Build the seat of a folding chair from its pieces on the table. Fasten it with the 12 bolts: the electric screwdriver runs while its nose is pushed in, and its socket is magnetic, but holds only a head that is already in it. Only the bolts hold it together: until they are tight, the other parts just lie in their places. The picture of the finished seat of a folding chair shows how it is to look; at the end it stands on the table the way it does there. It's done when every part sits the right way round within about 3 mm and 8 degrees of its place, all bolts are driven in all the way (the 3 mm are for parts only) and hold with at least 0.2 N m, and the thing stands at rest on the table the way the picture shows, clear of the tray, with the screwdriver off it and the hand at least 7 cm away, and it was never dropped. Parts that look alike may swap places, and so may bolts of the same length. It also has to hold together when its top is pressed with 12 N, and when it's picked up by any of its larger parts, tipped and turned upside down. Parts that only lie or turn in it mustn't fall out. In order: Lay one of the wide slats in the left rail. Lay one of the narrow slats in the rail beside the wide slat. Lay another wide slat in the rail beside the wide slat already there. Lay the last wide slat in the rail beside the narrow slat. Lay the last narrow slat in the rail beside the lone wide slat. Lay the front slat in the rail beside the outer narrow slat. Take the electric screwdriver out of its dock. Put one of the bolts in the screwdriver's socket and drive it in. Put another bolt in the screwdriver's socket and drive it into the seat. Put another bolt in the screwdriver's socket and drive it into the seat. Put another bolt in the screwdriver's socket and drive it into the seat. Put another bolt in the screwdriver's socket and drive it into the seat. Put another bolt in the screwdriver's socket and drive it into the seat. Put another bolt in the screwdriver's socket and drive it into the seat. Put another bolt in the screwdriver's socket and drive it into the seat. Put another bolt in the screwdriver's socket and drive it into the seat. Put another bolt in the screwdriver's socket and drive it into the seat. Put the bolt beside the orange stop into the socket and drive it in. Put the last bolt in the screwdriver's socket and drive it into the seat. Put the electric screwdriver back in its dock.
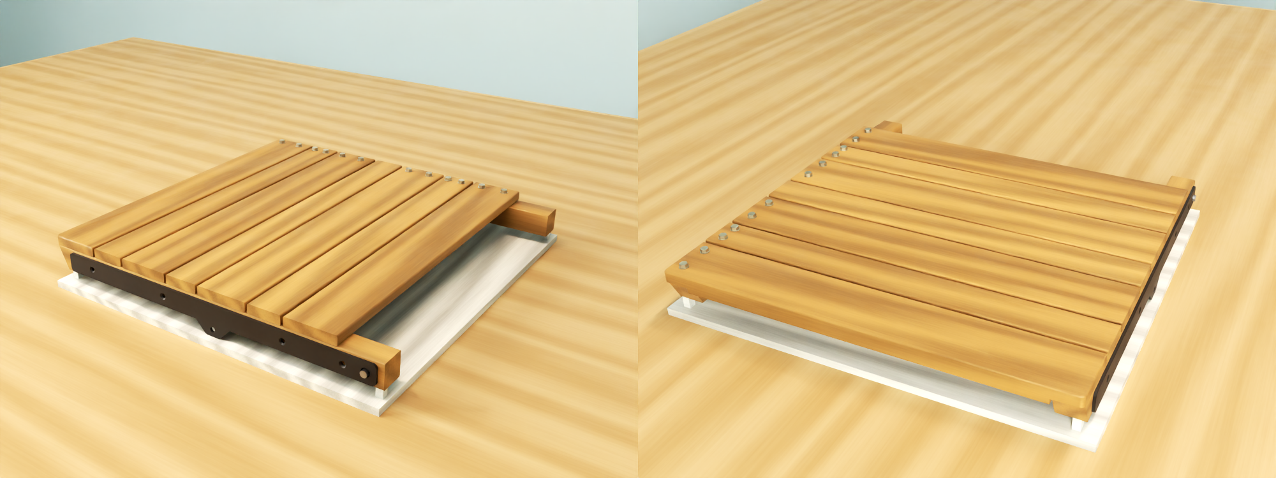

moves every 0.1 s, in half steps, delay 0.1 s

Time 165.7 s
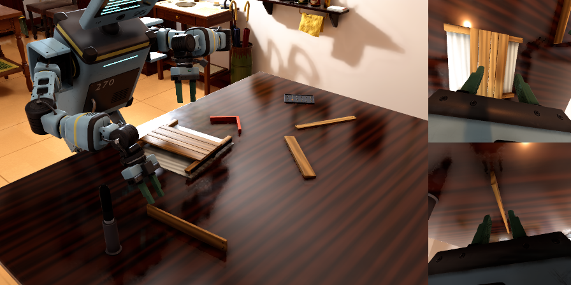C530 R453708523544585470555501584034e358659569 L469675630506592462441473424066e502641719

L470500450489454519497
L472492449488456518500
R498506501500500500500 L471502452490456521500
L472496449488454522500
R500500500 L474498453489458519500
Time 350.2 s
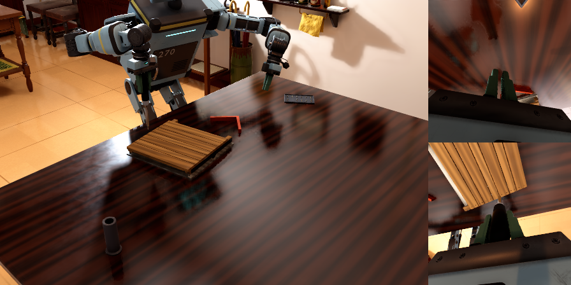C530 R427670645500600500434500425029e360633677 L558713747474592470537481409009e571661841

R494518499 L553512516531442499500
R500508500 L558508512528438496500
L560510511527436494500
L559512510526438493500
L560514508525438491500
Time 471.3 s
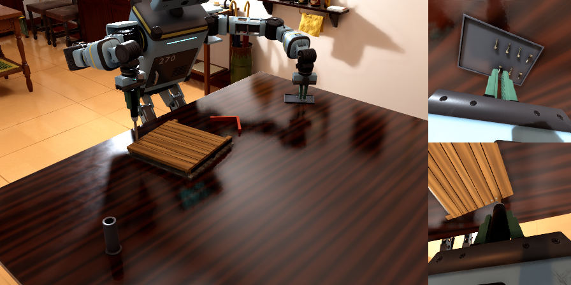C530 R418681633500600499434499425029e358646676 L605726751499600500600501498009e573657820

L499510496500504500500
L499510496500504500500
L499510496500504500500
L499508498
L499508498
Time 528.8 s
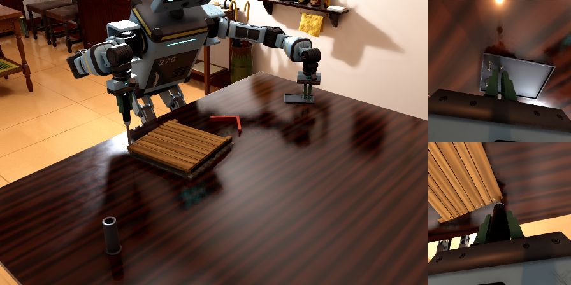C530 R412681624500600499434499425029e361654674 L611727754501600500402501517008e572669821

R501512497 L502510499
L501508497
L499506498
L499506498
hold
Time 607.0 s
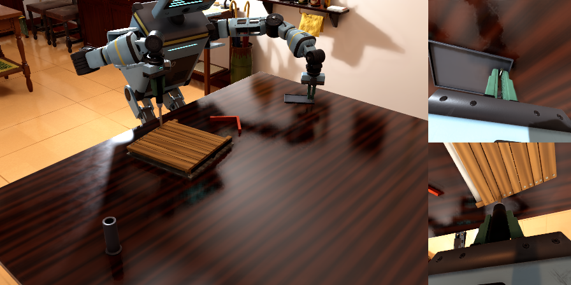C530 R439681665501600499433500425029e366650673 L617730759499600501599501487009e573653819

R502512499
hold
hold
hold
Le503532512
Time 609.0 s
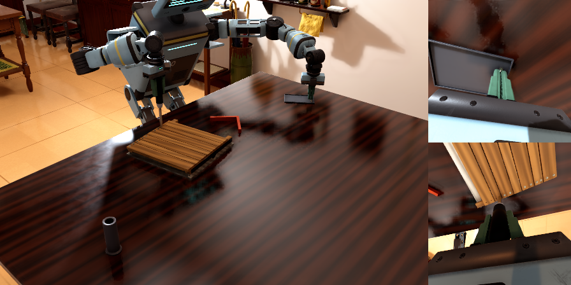C530 R439682665501600499433500425029e366650673 L617730759500600500599501487002e574656820

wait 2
L500504500
R501506497 L500498500
R500498500 L499490498
R500486500 L498476497500502500500
R505474504 L491468497497510502500
R518460510 L478464493493522504500
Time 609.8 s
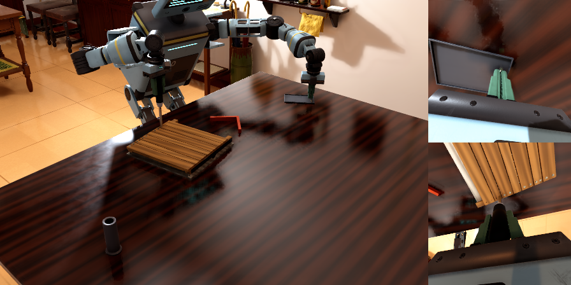C530 R439681665500600499433500425029e366649673 L617727759499600501599501486002e574655821

R535458520e534466497 L467468486488534508500
R550466532 L455478479485548510500
R561470539 L448486474480556510500e501500521
R571470542 L447486470478558510500
R573474543 L446492473477558508500
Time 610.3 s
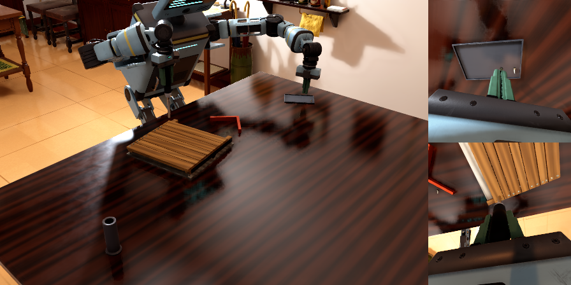C530 R449671671500600499433500425029e377642671 L607720754491599490588503452002e574654827

R572478541 L444492472473560506500
R572480541e571472506 L440490470469560504500
R574482540 L440490470468560502500
R576484536 L441490472467558500500
R576484536 L444490472467556497500e500508514
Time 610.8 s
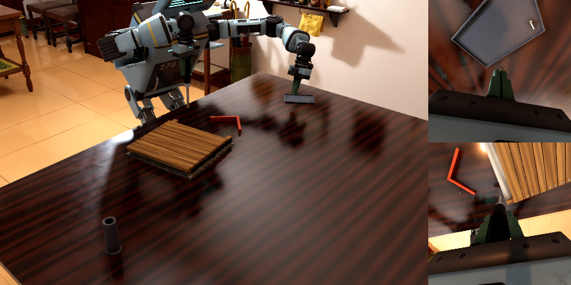C530 R471665684500600499433500425029e401634673 L589717745475593472543485411002e574658832

R574484537 L445490474466554496500
R574488537 L440490474462554493500
R574490537 L438490474458554491500
R571494540e569482529 L437490472457552490500
R568492539 L439488473457550490500
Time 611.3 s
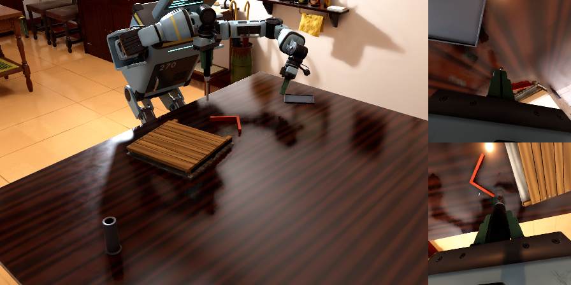C530 R492662694500600499434500425029e422630680 L573714738463583457494452412002e574661836

R569492536 L442490473458546487500
R563496535 L446496476457544485500
R550496529 L446492473454544485500
R534500519 L444492472450544482500
R515502509 L439490473449542481500
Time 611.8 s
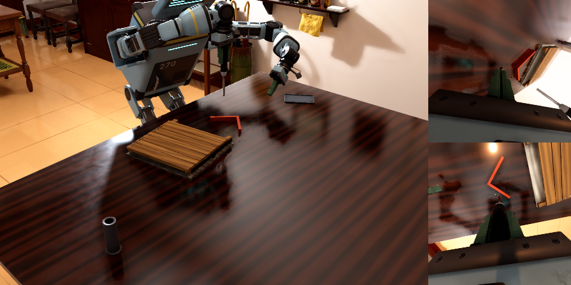C530 R508661703500600499434499425029e436628688 L558712731452568445454427450002e574667837

R505502504 L440490474448538479500
L443492475450536478500
L443494475450532478500
L442494473447530477500
L440494474443530475500
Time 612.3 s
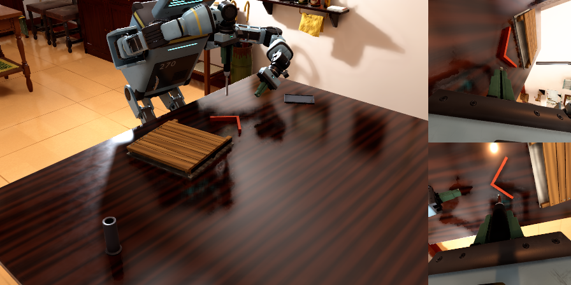C530 R509661704501600499434500425029e437628689 L544710724444552435432427501002e573674836

L440494474442528473500
L442496473444524472500
L446496476445520474500e487546484
L447494477446518473500
L446494476446516473500
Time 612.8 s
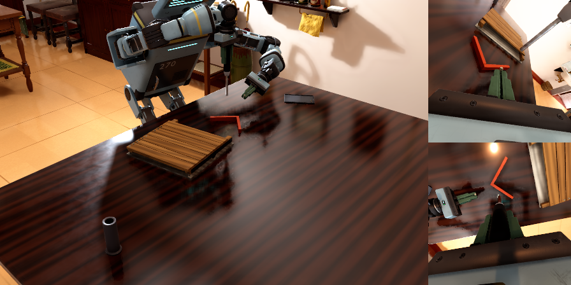C530 R509661704501600499434500425029e437628689 L528709717437530428423460550002e570686833

L446494473450512475500
L449494469462508482500
L455494467475506488500
L467496471487502494500
L479500478
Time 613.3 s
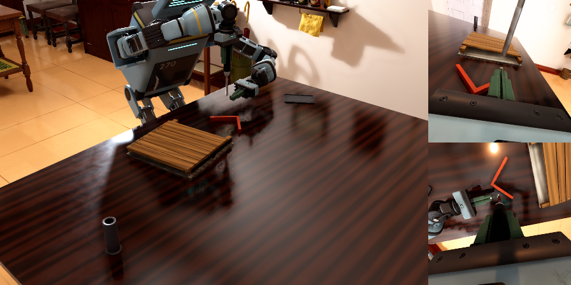C530 R509661704501600499434500425029e437628689 L514707709434515426425498566002e565699825

L487500484499500498500
L492498491
hold
hold
hold
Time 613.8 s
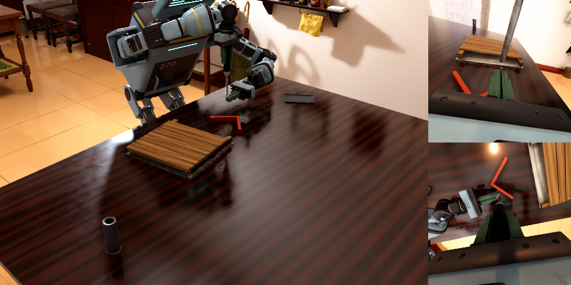C530 R509661704501600499434500425029e437628689 L511707705434514426425501566002e564700821

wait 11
L498500497
L497500495
L496498493
L497496495
L497496495
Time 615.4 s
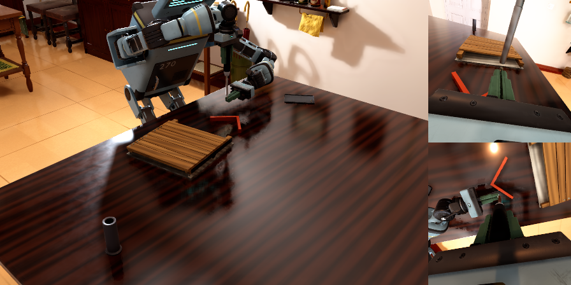C530 R509661704501600499434500425029e437628689 L510706704434514426425501566002e564699819

L495496496
L496494493
L498494494
L501494497
L500496500
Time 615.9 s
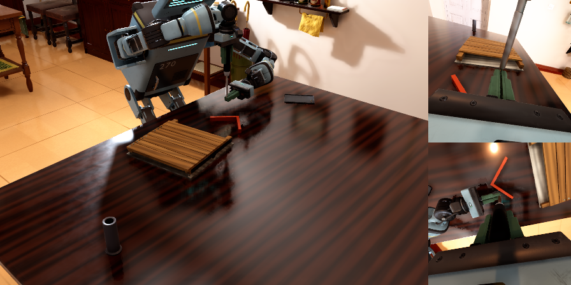C530 R509661704501600499434500425029e437628689 L509705702434514426425501566002e564699818

L500496500
L500496500
L501492502
L501488502
R500502500 L500482500498500501500
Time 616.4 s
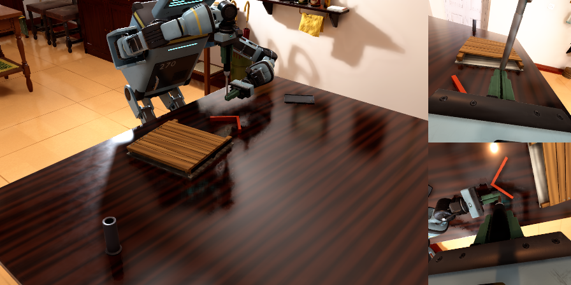C530 R509661704501600499434500425029e437628689 L509704703434515426425501566002e565697818

L498480501
L498484501
L500488500
hold
hold
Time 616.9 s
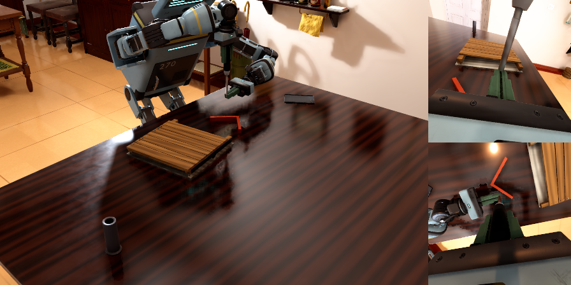C530 R509661704501600499433499425029e437628689 L509702703434514426425501566002e566696818

L499498498
L499502498
hold
hold
hold
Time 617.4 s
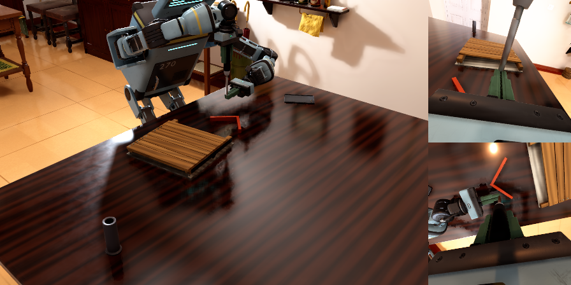C530 R509661704501600498433499425029e437628689 L509702702434514426425501566001e565697818

hold
hold
hold
hold
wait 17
L498498501498500501514
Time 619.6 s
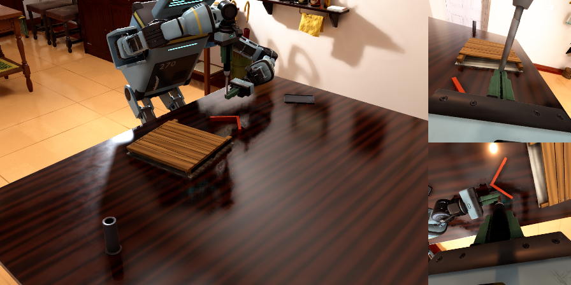C530 R509661704501600498433499425029e437628689 L509702702434514426425501566002e565697818

L498498501498500501507
hold
hold
L501502502
R499498503 L503502505
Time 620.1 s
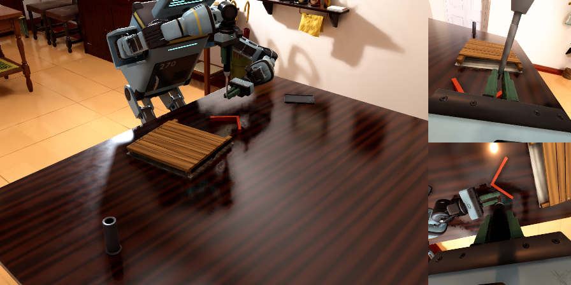C530 R509662704501600499434500425029e437628689 L509702702434513426425501566011e565697818

R498496501 L508504509504500499500
R496494501 L511506514511500498500
R492492498 L511510517519498497500
R486492493 L508514516534494494500
R478492488 L502514513547490491500e535382480
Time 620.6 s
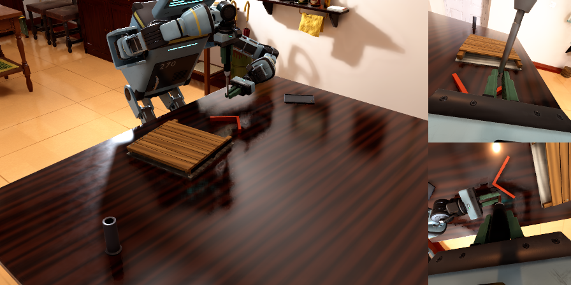C530 R508661704502600499433501425029e435628688 L511703705435522427425495566008e569688819

R470494486 L495514508553488489500
R463494479 L492516505556486487500
R444496469 L492518505558484486500
R426500460 L494522506561478484500
R417500456e418504462 L494522506559474481500
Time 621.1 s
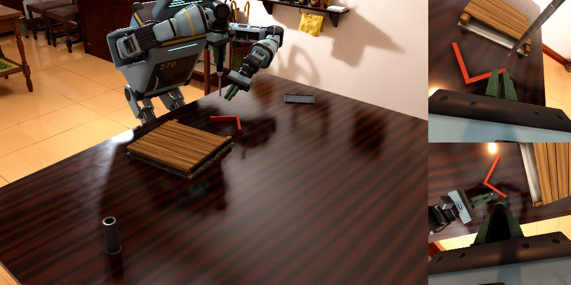C530 R499660699501600499434500425029e428629683 L510707707446558439417476550008e572663810

R416498459 L494522506555474478500
R420500461 L495524508553472480500
R427504461 L495526510554468477500
R428506463 L495526510551466472500
R428508466 L494526509550466470500
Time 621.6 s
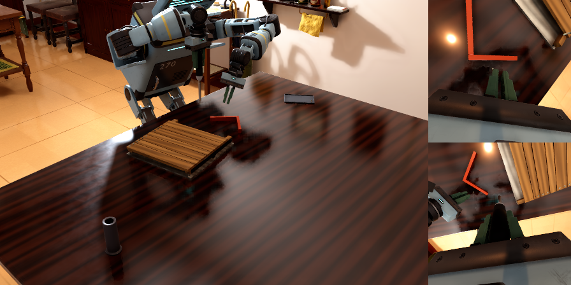C530 R478661688501600499433500425029e406631674 L509714710474591469404476512008e563645790

R429510468 L494530506542470473500
R432510465e428506496 L496536505531476478500
R436510463e426496503 L499540506519484485500
R436508463 L498534504509492492500
R436512463 L497526502
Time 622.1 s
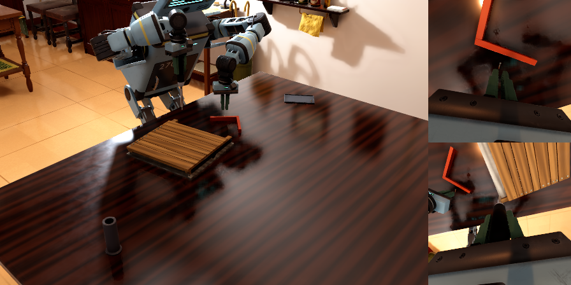C530 R459664678501600499433500425029e386634672 L508722711499600498401499483008e548640772

R434516464 L498516501502500499500
R442520469 L500508500
R453522476e453516509
R470524484 Le498496501
R482524490
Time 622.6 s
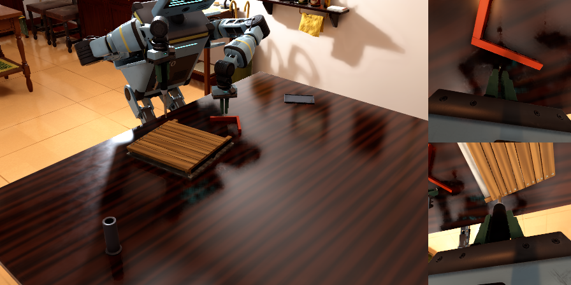C530 R442669669501600499434500425029e370640673 L507726712501600500402501482008e547642770

R492520495
R497514499
hold
hold
hold
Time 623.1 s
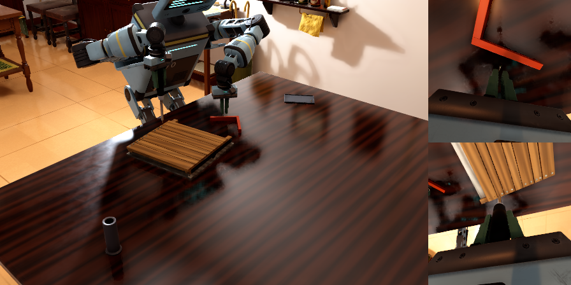C530 R440674668501600499434500425029e367643674 L507726712501600500402501482008e547642770

hold
hold
hold
hold
hold
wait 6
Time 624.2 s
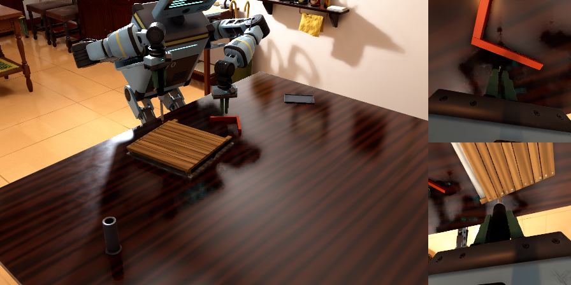C530 R440674668501600499434500425029e367643674 L507726712501600500402501482008e547642770

hold
R500504500
R500508500
R500512500
R503512501
R503510501
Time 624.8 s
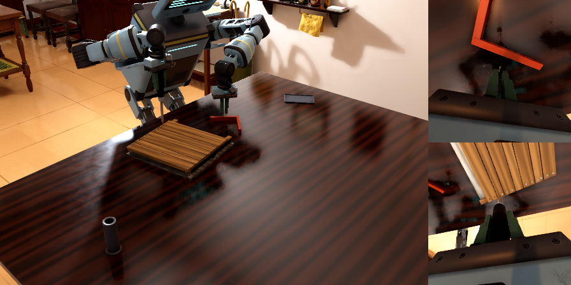C530 R440676668501600499433500425029e367644674 L507726712501600500402501482008e547642770

R503506501
R500504500
hold
hold
R500500500
R500502500
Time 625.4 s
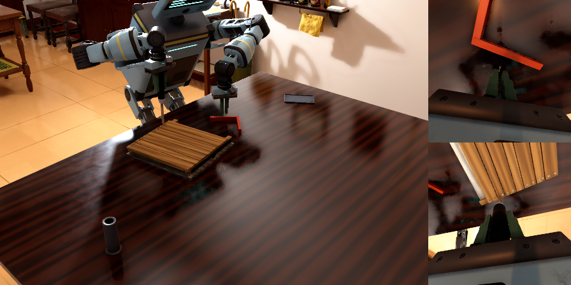C530 R440678668501600499434500425029e367645673 L507726712501600500402501482008e547642770

hold
R500502500
hold
hold
R498502501
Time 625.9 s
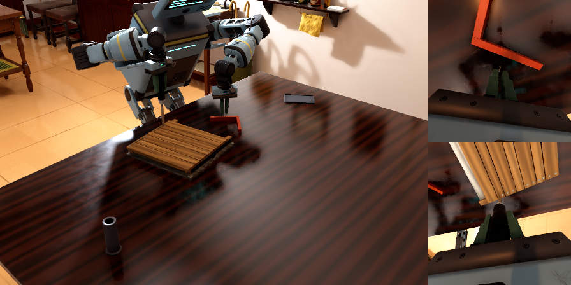C530 R440679668501600499434500425029e367645673 L507726712501600500402501482008e547642770

hold
hold
R500500500
R500502500
R500502500
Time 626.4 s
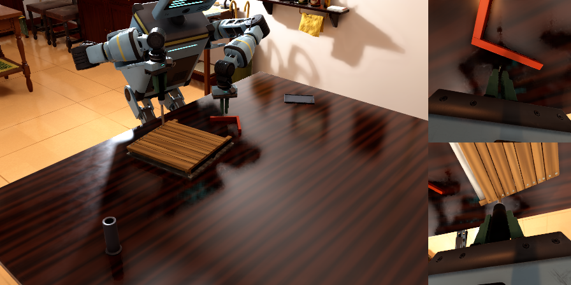C530 R440679668501600499434500425029e366645673 L507726712501600500402501482008e547642770

R500504500
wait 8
R500506500
R500508500
R500508500
R500508500
R500508500
hold
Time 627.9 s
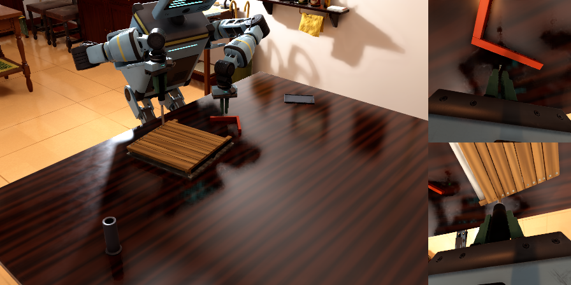C530 R440680668501600499434500425029e366645673 L507726712501600500402501482008e547642770

hold
hold
Re504524495
R500510500
hold
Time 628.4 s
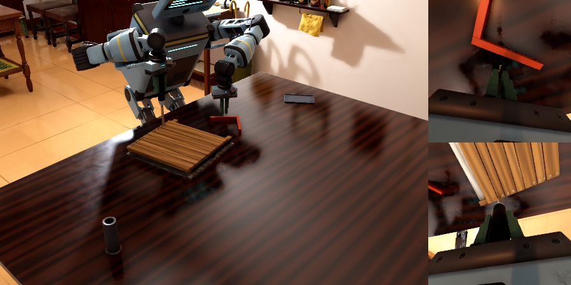C530 R440680668501600499433499425029e367647673 L507726712501600500402501482008e547642771

hold
hold
R500510500
L500502500
R499510498 L500506500
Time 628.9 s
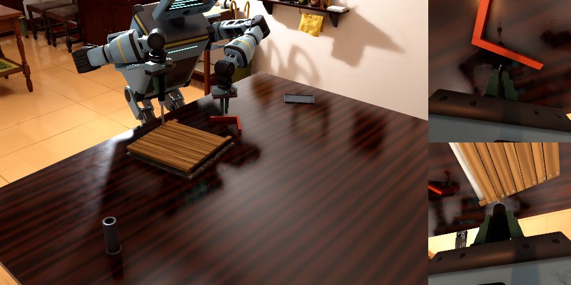C530 R440680668501600499434499425029e367648673 L507726712501600500402501482008e547642771

L502510499
R500510500 L502512499
R500510500 L502512499
L502510499500502500500
R500510500 L502508499
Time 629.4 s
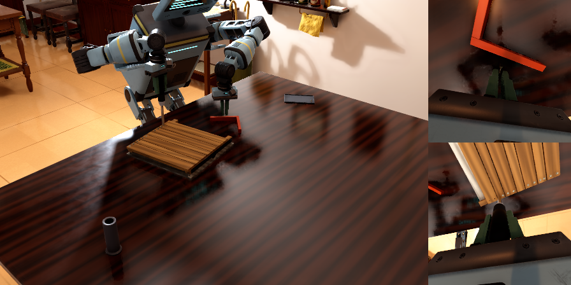C530 R440681668501600499434499425029e367648673 L508729712501600500402501482008e547644770

L500508500
R500510500 L500508500
hold
R499512498 L500504500
hold
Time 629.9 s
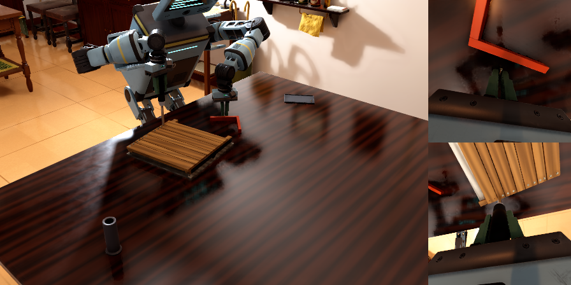C530 R440681668501600498434499425029e367649673 L508730712501600500401501483008e547645770

L502506499
hold
hold
hold
hold
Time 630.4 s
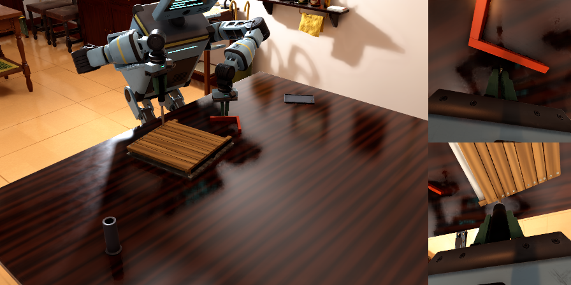C530 R440681668501600499434500425029e367649673 L508730712501600500401501483008e547645770

Le520552506
R500512500 L500506500500500500497
L500506500
R500510500
L499506498500500500497
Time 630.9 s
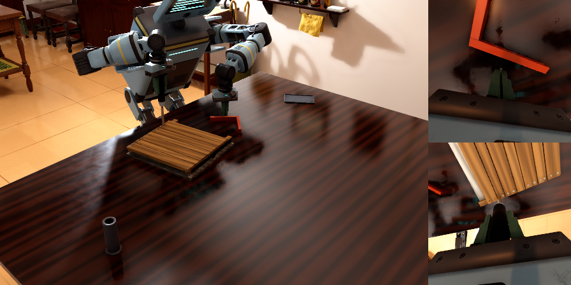C530 R440681668501600498434499425029e367650672 L508730712501600500401501483002e550651771

hold
hold
L499506498500500500504
R499512498
hold
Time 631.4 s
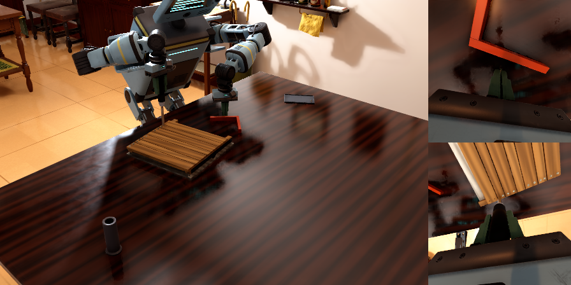C530 R440681668501600498434499425029e367650672 L508730712501600500401501483002e550651771

hold
hold
hold
hold
hold
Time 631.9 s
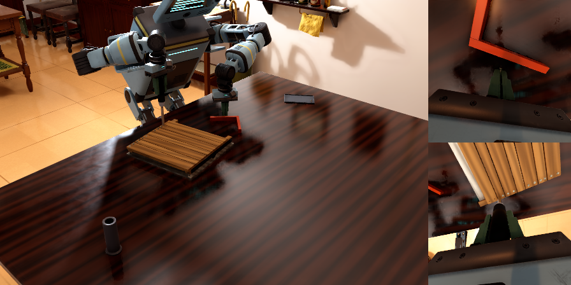C530 R440681668501600498434500425029e367651672 L508730712501600500401501483002e550651771

hold
hold
R502512499
hold
hold
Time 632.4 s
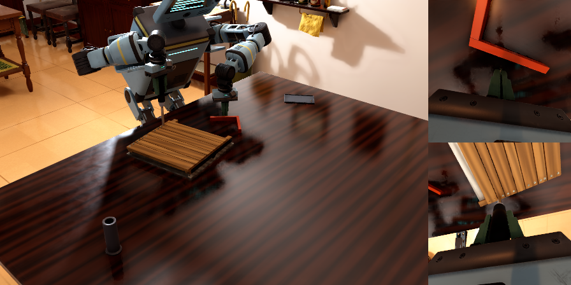C530 R440682668501600498434499425029e367651672 L508730712501600500401501483002e550651771

R499510498
hold
hold
R500512500
hold
